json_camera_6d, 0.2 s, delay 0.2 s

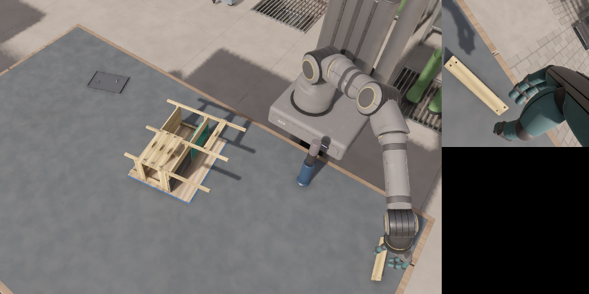R 452 304 1061, -32 43 84, 85 53 5, 38, tips 12 14 105, 18 64 106, 3 65 105. Base. Camera 1138, 1 -59 -81
{"arm": {"position": [0.452, 0.304, 1.061], "rotation": [0.424, -0.732, 0.533, 0.848, 0.527, 0.049], "gripper": 0.038, "thumb": [0.012, 0.014, 0.105], "index": [0.018, 0.064, 0.106], "middle": [0.003, 0.065, 0.105]}, "base": [0.000, 0.000, 0.000]}

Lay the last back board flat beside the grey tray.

{"arm": {"position": [0.485, 0.307, 1.125], "rotation": [0.422, -0.734, 0.532, 0.841, 0.536, 0.072], "gripper": 0.038, "thumb": [0.012, 0.013, 0.105], "index": [0.018, 0.065, 0.106], "middle": [0.003, 0.065, 0.106]}, "base": [0.000, 0.000, 0.000]}
